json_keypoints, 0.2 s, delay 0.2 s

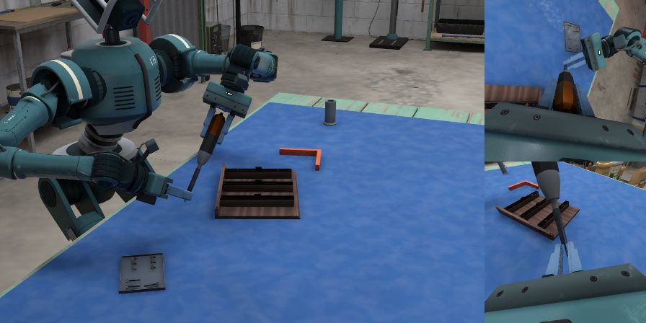R 487 -209 107, 33 80 -49, 94 -26 20, 11. L 490 -108 227, -1 -61 -79, -82 -45 35, 32. Base. Camera 1478 -1224 747, -58 73 -37, 78 62 -1
{"right": {"points": [447.6, -306.0, 166.8, 472.7, -205.4, 104.4, 501.5, -213.4, 110.5]}, "left": {"points": [491.2, -35.2, 322.3, 469.0, -119.9, 236.3, 511.3, -96.7, 218.0]}, "base": [0.0, 0.0, 0.000]}

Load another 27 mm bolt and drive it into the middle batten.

{"right": {"points": [447.9, -306.5, 167.3, 473.9, -206.2, 105.1, 501.1, -213.8, 110.9]}, "left": {"points": [491.1, -34.1, 322.8, 481.9, -112.2, 231.6, 498.4, -103.2, 224.4]}, "base": [0.1, 0.1, 0.000]}
